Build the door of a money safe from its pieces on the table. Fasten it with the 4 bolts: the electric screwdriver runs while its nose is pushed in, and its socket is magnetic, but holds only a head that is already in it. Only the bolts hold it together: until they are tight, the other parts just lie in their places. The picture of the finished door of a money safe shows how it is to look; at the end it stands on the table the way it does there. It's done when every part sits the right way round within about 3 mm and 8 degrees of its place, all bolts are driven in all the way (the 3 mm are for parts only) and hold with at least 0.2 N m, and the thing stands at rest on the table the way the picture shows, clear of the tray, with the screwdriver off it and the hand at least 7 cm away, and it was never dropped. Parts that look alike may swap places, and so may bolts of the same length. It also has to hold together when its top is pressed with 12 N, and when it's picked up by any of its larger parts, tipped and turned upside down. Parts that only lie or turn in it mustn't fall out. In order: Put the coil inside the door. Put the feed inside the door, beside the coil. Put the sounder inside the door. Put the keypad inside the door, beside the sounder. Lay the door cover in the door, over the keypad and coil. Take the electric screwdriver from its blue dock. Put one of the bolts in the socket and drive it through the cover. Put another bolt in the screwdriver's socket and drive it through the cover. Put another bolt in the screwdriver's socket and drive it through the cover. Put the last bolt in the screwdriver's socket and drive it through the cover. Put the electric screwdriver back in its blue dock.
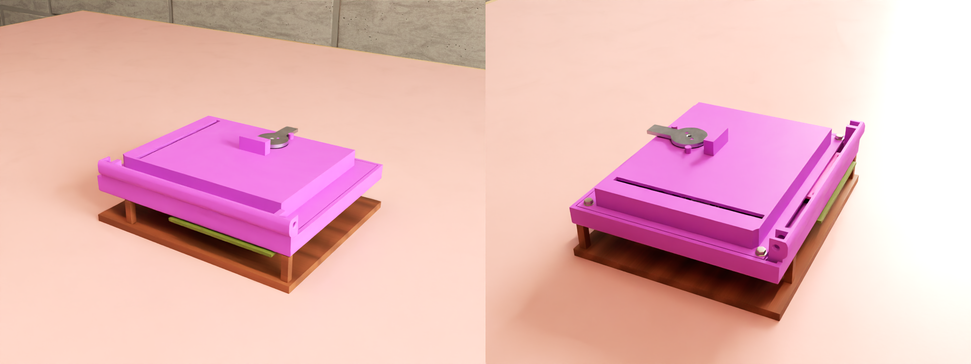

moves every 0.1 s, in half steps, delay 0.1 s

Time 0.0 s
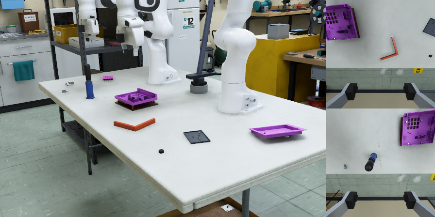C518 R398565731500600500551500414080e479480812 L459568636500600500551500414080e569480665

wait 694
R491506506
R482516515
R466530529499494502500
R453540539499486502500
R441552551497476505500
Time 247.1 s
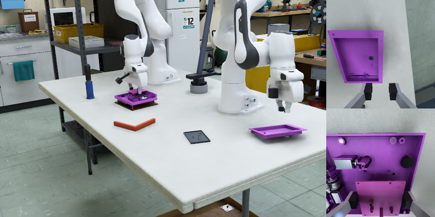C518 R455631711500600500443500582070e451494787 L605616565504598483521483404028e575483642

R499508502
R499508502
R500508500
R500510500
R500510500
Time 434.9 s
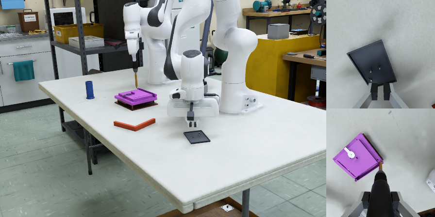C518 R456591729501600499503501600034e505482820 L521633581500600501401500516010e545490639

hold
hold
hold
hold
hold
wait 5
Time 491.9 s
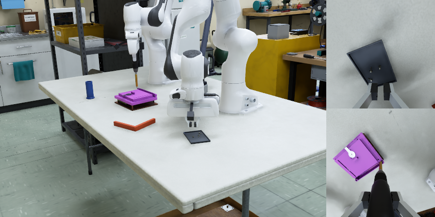C518 R456591728501600500503500600034e503482820 L521633581500600501401500516010e545490639

hold
hold
hold
hold
hold
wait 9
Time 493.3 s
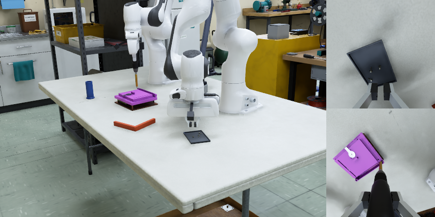C518 R456591728501600500503500600034e503482820 L521633581500600501401500516010e545490639

hold
hold
hold
hold
hold
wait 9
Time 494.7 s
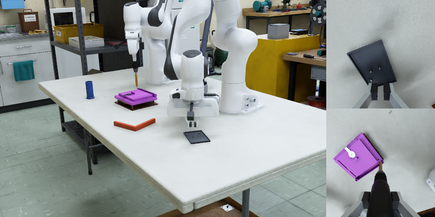C518 R456591728501600500503500600034e503482820 L521633581500600501401500516010e545490639

hold
hold
hold
hold
hold
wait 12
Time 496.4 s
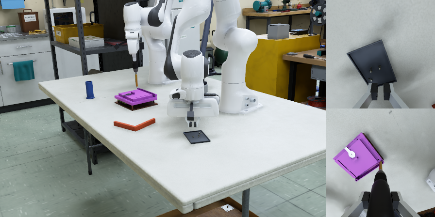C518 R456591728501600500503500600034e503482820 L521633581500600501401500516010e545490639

hold
hold
hold
hold
hold
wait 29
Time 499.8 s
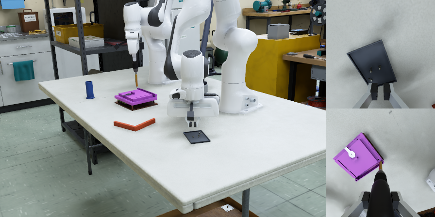C518 R456591728501600500503500600034e503482820 L521633581500600501401500516010e545490639

hold
hold
hold
hold
hold
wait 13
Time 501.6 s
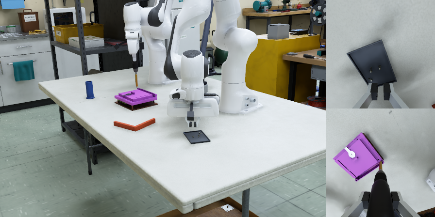C518 R456591728501600500503500600034e503482820 L521633581500600501401500516010e545490639

hold
hold
hold
hold
hold
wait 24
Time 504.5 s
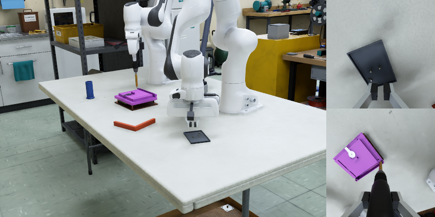C518 R456591728501600500503500600034e503482820 L521633581500600501401500516010e545490639

hold
hold
hold
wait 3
R500500500
R499504497
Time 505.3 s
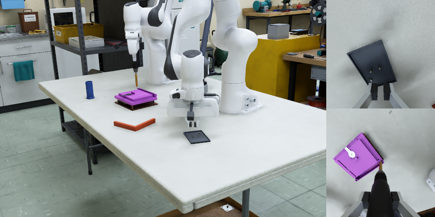C518 R456591728501600500503500600034e503482820 L521633581500600501401500516010e545490639

R498508499
R498510499
R500510500
R500510500
R501508503
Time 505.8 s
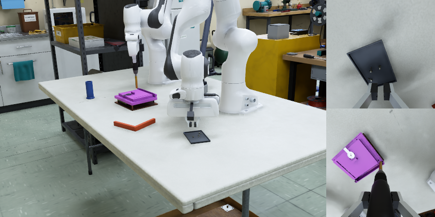C518 R456594728501600500503500600034e502481819 L521633581500600501401500516010e545490639

R501506503
hold
R503502499
R503502499
R503504499
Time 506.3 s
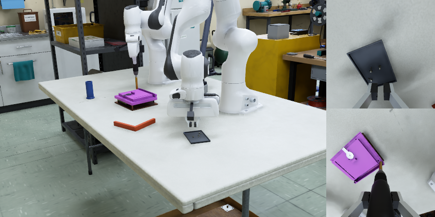C518 R456595728501600500503500600034e501481818 L521633581500600501401500516010e545490639

R502502501
R501500503
R499498502
R497498501
R497498498
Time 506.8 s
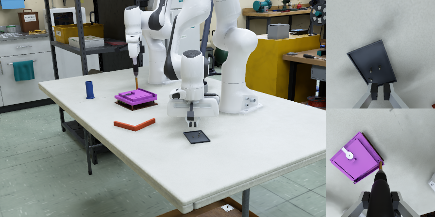C518 R456596728501600500503500600034e501481818 L521633581500600501401500516010e545490639

hold
R501500498
hold
R503500499
R502502501
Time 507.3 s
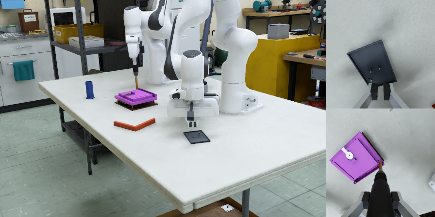C518 R456596728501600500503500600034e500481817 L521633581500600501401500516010e545490639

R499504502
R499506502
R499504502
R500498500
hold
hold
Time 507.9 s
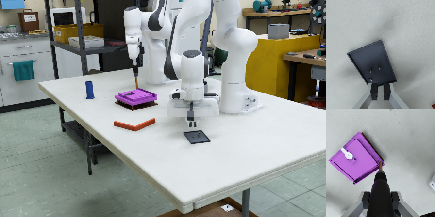C518 R456597728501600500503500600034e500481817 L521633581500600501401500516010e545490639

hold
hold
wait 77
R500502500 L500508500
R500506500 L500520500500502500500
R502508501 L502530501
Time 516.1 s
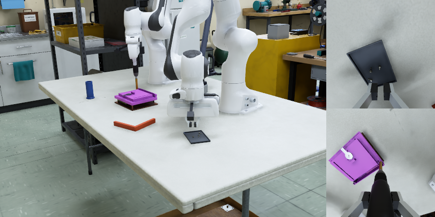C518 R456597728501600500503500600034e500481817 L521634581500600500401500516010e545490639

R502508501 L500532500
R502508501 L500530500
R500508500 L500524500
R500508500 L500516500
L500510500
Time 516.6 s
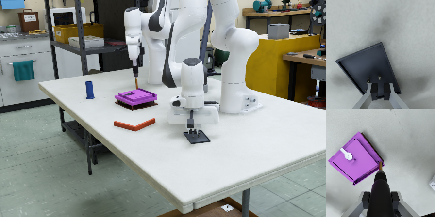C518 R456598728501600500503500600034e499481816 L521642581500600501401500517010e540495633

L500506500
R502508501 L500504500
hold
L500502500
L500502500500500500490
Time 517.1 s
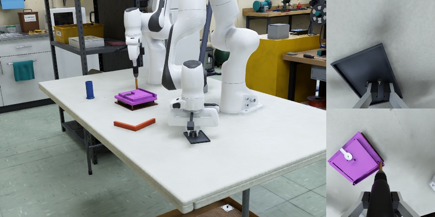C518 R456598728501600500503500600034e499481816 L521643581500600501401500517010e539496632

hold
hold
hold
hold
hold
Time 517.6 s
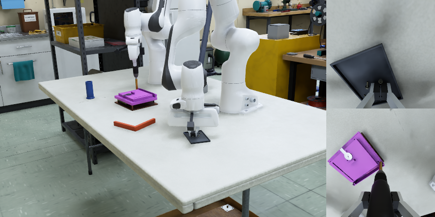C518 R456598728501600500503500600034e499481816 L521643581500600501401500517002e539496632

R502508501
hold
hold
hold
hold
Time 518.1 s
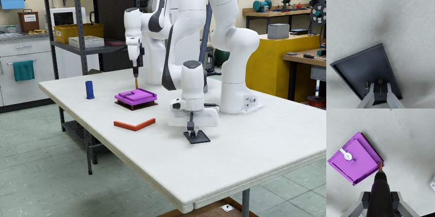C518 R456598728501600500503500600034e499481816 L521643581500600501401500517002e539496632

hold
hold
hold
R499508502
hold
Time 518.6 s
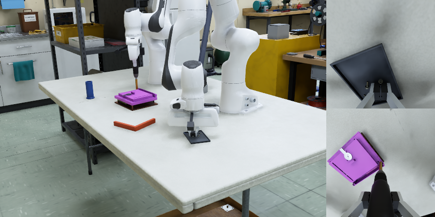C518 R456598728501600500503500600034e499481816 L521643581500600501401500517002e539496632

hold
R502506501
hold
R502506501
hold
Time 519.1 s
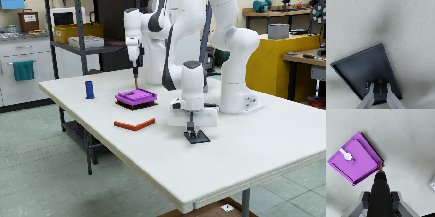C518 R456599728501600500503500600034e498481815 L521643581500600501401500517002e539496632

R502508501
hold
hold
hold
hold
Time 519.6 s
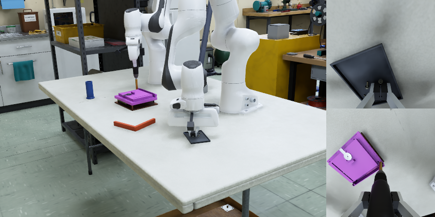C518 R456599728501600500503500600034e498481815 L521643581500600501401500517002e539496632

hold
R501506503
hold
hold
hold
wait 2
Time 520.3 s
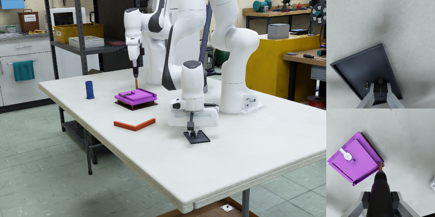C518 R456599728501600500503500600034e499481815 L521643581500600501401500517002e539496632

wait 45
R500504500 L500490500
R500500500 L501474498
R502498501 L497450501497496501500
R502498501 L493428507493486500500
R499500502 L481430524491476499500
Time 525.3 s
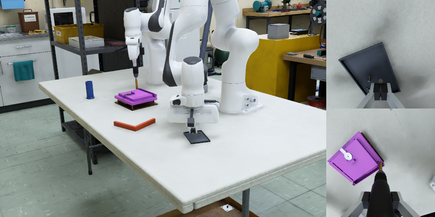C518 R456598728501600500503500600034e499481816 L521638581500600500401500516002e542493636

R496500500500500496500 L472452539488472500500
R494502499 L466468547488470500500
R492502498503500495500 L462476552487468499500
R489502495503500490500 L457486556487464499500e497492547
R486502496505500489500 L455494559485462498500
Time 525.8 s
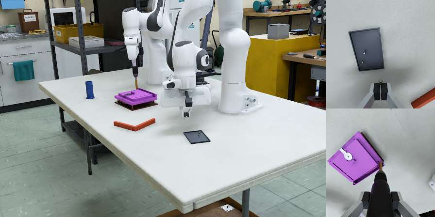C518 R455598728504600501503499600034e497481815 L514625590502599489401500489002e551485650

R484504495505500489500 L453496562484460495500
R480504495505500484500 L450494566484456492500
R478504494507502481500 L447492571480452490500
R474506493508502479500 L440492578480444488500
R473506491508500479500 L434492589480436483500
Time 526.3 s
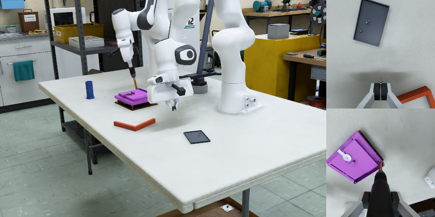C518 R450598726518598506502494600034e488480809 L501623607514596477414500450002e543486671

R473508491506500478500 L435490591480432479500e465548607
R477506491506500483500 L437490593482430475500
R483504494503500488500 L437490593488430474500
R488502497502500492500 L437488593492428471500e442560537
R492496498 L436490594495426469500
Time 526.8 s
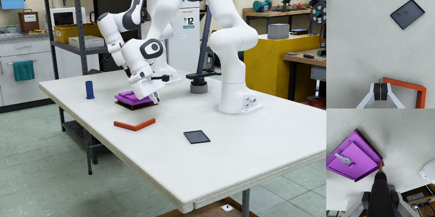C518 R444600724535593512500487599034e475482802 L484621630546586479461499408002e533499695

R495488497 L436492594500426469500
R498474496 L437490595504426470500e429562482
R499464497500504500500 L436490597509426470500
R495448497498516508500 L433492598513426471500
R489434495495530516500 L433490595518424474500e446544451
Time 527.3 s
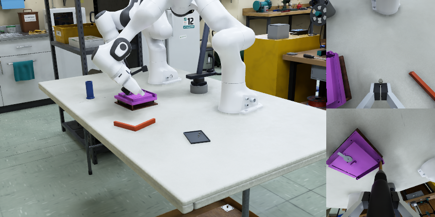C518 R443596723535593512501487599034e476481803 L468618656569570518526498404002e517515696

R477426491494546525500 L431490594522426476500
R467430489497558531500 L428490592524428480500
R462432486500562535500 L426490591525430482500e482512468
R460436485504558533500 L425488592524430487500
R464444485505544526500 L427488593525434490500
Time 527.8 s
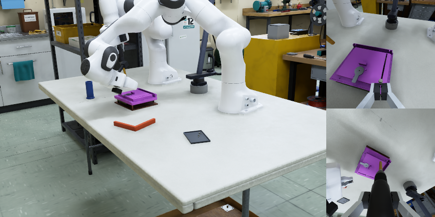C518 R436578721514599498546495589034e492480813 L449616682554549569579498439002e507523686

R469454486504528516500 L427488589525436494500e509486501
R477468491502514508500 L430486591523442497500
R486482496 L439488592522448499500
R494490499 L457492582516458500500e519480519
L478498566511468502500
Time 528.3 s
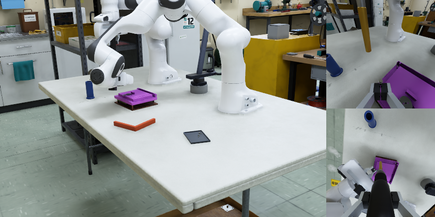C518 R429568718501600499567500575034e494480813 L432613707513528595599499487002e509520687

L490498543506482501500
L494498522
L497498510
R501498498 L500498507
hold
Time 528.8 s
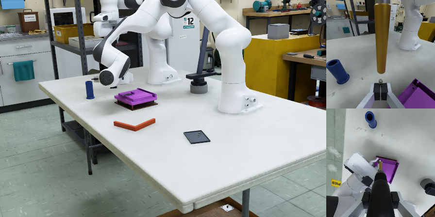C518 R429567718501600499566500575034e494480813 L428613718499524597600499501002e512517691

hold
hold
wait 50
R500500500
R499508502
R501516503
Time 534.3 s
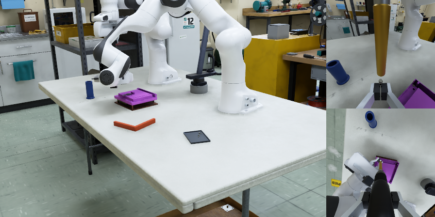C518 R429567718501600499566500575034e494480813 L429612718499523597600500501002e512517691

R502520501
R501518498
R500514500
R497508501500498500500
R497502501500488500500
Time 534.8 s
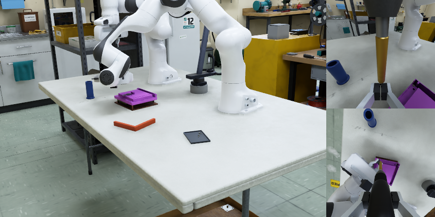C518 R429572718501600499566500575034e493480812 L429612718499524597600500501002e512517691

R498502499500478500500
R501500498502474501500
R500500500500472500500
R501500503499472502500
R501500503499474502500
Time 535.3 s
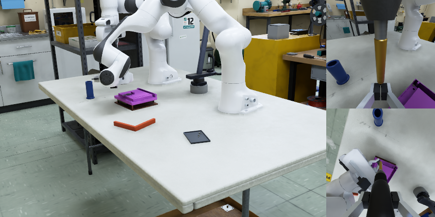C518 R429572718501600499546500589034e492480812 L429613718499524597600499501002e512517691

R501500503500474500500
R498500503500472500500
R497500501502472501500
R499500497502472501500
R499500497502472501500
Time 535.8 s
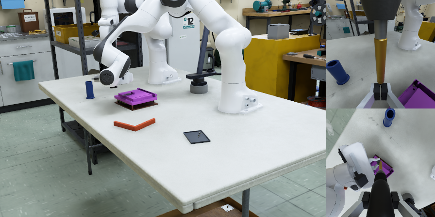C518 R429572719501600499524500597034e491480812 L428613718499524597600499501002e512517691

R503500499499472502500
R502500501499474502500
R502500501500474500500
R499500502500474500500
R499500502500472500500
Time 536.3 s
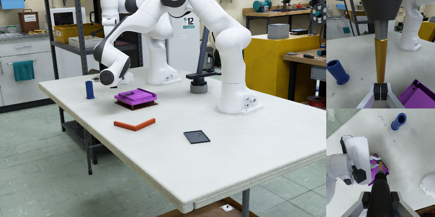C518 R429572719500600499499501600034e491480813 L429613718499524597600500501002e512517691

R499500502500472500500
R498500499502472501500
R498500499502474501500e503500495
R500500500500474500500
R500500500500474500500
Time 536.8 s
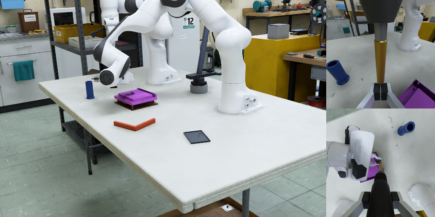C518 R429573719501600500473500596034e490480813 L428612718499523597600500501002e512517691

R502498501500472500500 L500500500
R502498501500472500500
R499498502500474500500
R500498500501474498500
R500498500501472498500
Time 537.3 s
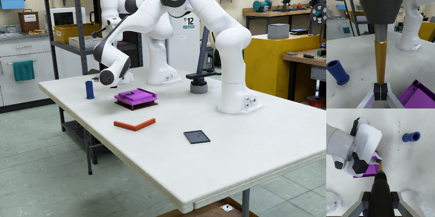C518 R429573719501600500449501586034e490480813 L428612718499523597600500501001e512517691

R502498501502472501500
R500498500500474500500
R499498502
R500498500501496498500
hold
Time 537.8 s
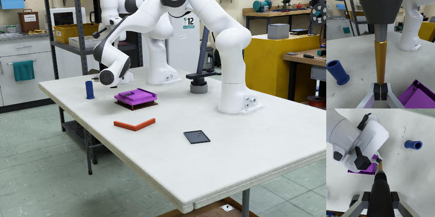C518 R429573719501600499433501574034e490480813 L428612718499523597600500501002e512517691

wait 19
L500500500500500500515
L500500500500500500510
hold
hold
hold
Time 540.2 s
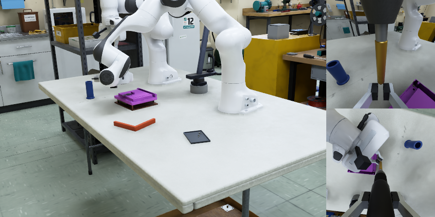C518 R429573719501600500433500574034e490480813 L429612718499524597600500501012e512517691

L500500500
hold
hold
hold
hold
R500498500500498500500
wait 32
L500500493
L501496479
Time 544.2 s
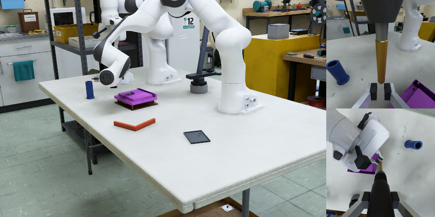C518 R429573719501600500432501574034e489480813 L428612718499523597600500501012e512517691

L503492460
L509486442495500501500e505488489
L525488428490502501500
L549494424486504501500
L556500431487504499500
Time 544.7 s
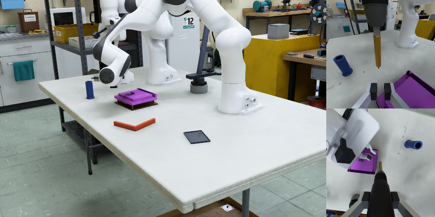C518 R429573719501600500432501574034e489480813 L431610707499527596600500501012e513514688

L536500464491502499500e514470469
Le506476455
R500500500 Le503480448
Le503484448
Le503486448
